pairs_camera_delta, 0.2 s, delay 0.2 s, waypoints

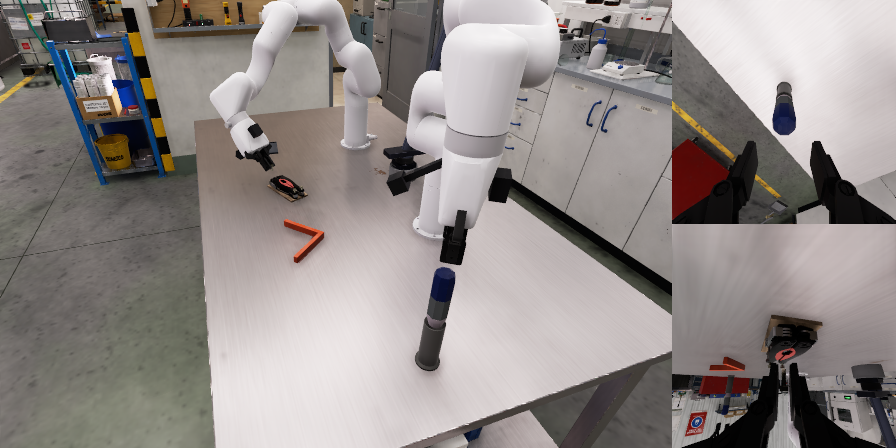R -235 -208 1306, 56 82 10, 56 -46 69, 11. L 180 23 589, 0 83 56, 29 -54 79, 54. Camera 645, 0 -83 -56

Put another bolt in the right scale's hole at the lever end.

R: position x=-1 y=+1 z=+2 rotation rx=+0.1 ry=+0.2 rz=+0.1 grip=-11 | L: position x=+0 y=+0 z=+0 rotation rx=+0.3 ry=-0.1 rz=+0.1
